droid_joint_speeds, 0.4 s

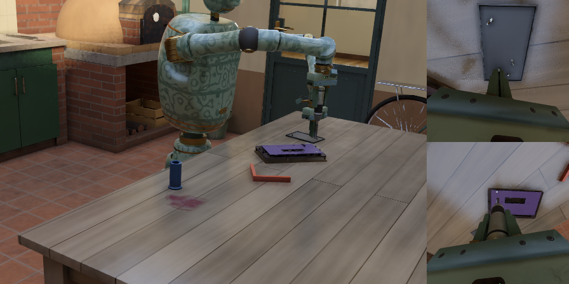R joints 114 2 -113 52 -95 99 -136, 609 -41 230, 0 0 -100, -49 -87 0, 31. L joints 103 33 -124 94 -108 67 -160, 505 196 32, 0 0 -100, 36 93 0, 2. Torso joints 280. Base. Camera 1324 -1947 692, -50 81 -30, 84 54 5

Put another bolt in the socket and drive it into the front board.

[0.20, 0.11, 0.17, 0.81, -0.04, -0.07, 1.54, 0.81, 0.06, 0.25, 0.21, 0.21, 0.13, -0.03, 0.39, 1.00, 0.000, 0.000, 0.000, 0.000]
